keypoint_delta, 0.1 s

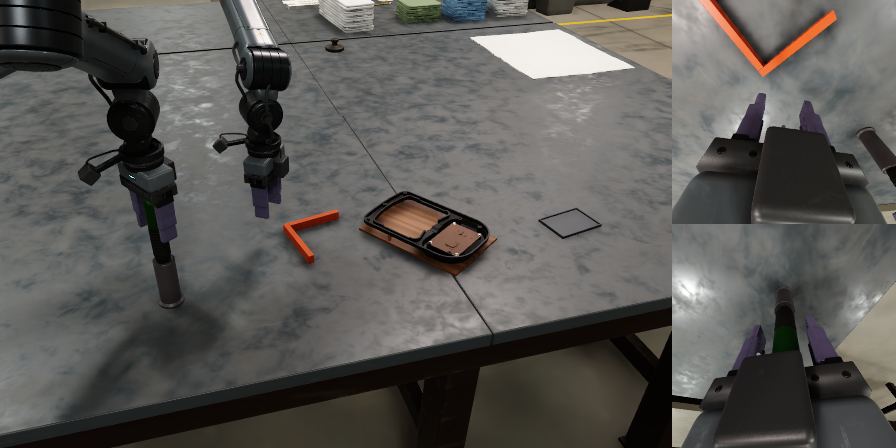R -308 587 861, 0 100 0, 73 0 -68, 60. L -138 666 1055, 1 100 0, -33 0 -95, 50. Base. Camera 758, 0 56 83, 100 0 0

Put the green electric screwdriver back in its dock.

R501465500500500500500500500 L500500500
